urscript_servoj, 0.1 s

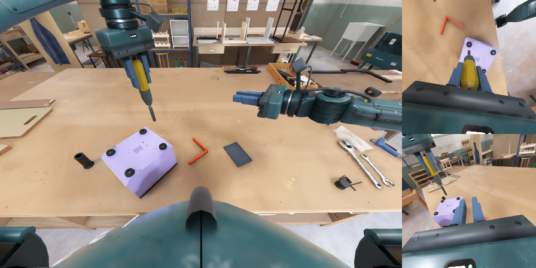R joints 110 69 -117 124 -1 2 -88, 477 -115 412, 54 82 -19, 83 -56 -1, 15. L joints 114 35 -90 85 109 -105 -71, 481 169 459, 0 0 -100, -83 56 0, 29. Torso joints 459. Base. Head 0 46. Camera 110 0 628, 69 0 -72, 0 -100 0
servoj([1.9172, 1.1984, -2.0447, 2.1721, -0.0126, 0.0347, -1.5376]) # right
rq_move(220) # right
servoj([1.9952, 0.6031, -1.5757, 1.4867, 1.9050, -1.8281, -1.2424]) # left
rq_move(187) # left
set_torso([0.459])
set_base([0.000, 0.000, 0.0000])
set_head([0.0011, 0.8034])

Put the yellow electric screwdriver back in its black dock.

servoj([1.8798, 1.2021, -2.0201, 2.1718, -0.0192, 0.0317, -1.5483]) # right
servoj([1.9778, 0.6059, -1.5579, 1.4922, 1.8911, -1.8340, -1.2379]) # left
rq_move(255) # left
set_torso([0.467])
set_head([0.0019, 0.8006])
